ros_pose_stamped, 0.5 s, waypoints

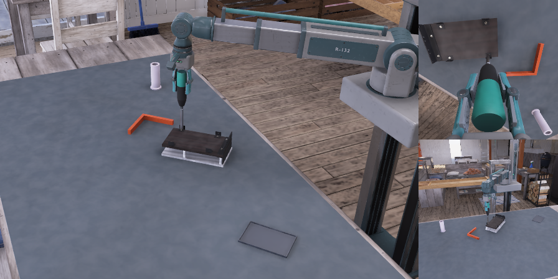R 643 -374 220, 3 2 -100, 71 -70 1, 34. Base. Camera 1311 1209 1097, -37 -76 -54, -90 43 2
pose: {position: {x: 0.6433, y: -0.3735, z: 0.2195}, orientation: {x: -0.922, y: -0.387, z: -0.018, w: 0.002}}
gripper: {position: 0.0342}
base: {forward: 0.0000, left: 0.0000, turn_left: 0.000}

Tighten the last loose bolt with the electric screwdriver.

pose: {position: {x: 0.6448, y: -0.3710, z: 0.2178}, orientation: {x: -0.922, y: -0.387, z: -0.018, w: 0.002}}
gripper: {position: 0.0000}
base: {forward: 0.0000, left: 0.0001, turn_left: 0.000}
